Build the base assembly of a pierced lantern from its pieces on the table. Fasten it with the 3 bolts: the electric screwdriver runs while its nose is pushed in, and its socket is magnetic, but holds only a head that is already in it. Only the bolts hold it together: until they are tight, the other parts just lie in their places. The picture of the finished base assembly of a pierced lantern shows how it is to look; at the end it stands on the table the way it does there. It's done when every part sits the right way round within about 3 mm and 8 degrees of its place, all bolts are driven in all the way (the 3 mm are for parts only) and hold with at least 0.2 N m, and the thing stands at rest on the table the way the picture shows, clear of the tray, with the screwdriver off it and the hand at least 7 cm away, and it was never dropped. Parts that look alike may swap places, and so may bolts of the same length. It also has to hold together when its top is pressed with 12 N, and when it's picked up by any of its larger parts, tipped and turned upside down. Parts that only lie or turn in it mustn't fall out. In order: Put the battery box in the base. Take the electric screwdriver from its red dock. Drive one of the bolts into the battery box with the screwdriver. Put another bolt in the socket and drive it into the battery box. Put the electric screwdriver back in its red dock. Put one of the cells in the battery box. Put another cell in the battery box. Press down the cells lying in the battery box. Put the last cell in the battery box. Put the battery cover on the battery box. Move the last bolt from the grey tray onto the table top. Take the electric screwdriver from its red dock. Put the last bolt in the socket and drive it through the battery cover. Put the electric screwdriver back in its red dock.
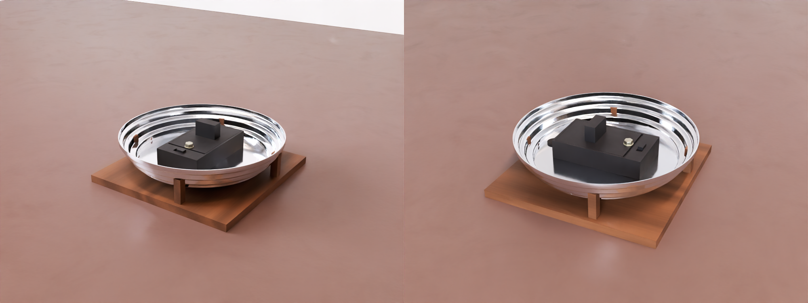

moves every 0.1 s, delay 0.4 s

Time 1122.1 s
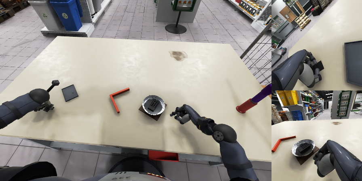C553 R548638311433573516514492599000t521544580i517547624m506543574r490540566l478539559e591622202 L372651331497600503594504466005t517468606i518439607m507456567r490458560l479459554e367579249

Lt500505500i499495500m500500501r500500501l500500501
Lt500503499m500500504r500501503l500500502
Lm500500505r500501505
L500499500i500499500m500500505
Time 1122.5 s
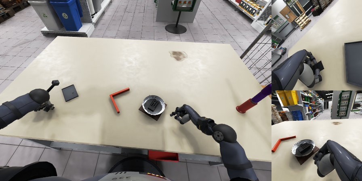C553 R548638311433573516514492599000t521544580i517547624m506543574r490540566l478539559e591622202 L372651331497600503594504466010t517471607i518436607m507456567r490458560l479459554e367579249

L500496499l500500502
L500491499499501500500m500500502r500500502
L501487500497502501500
L501485502492505501500l500501502
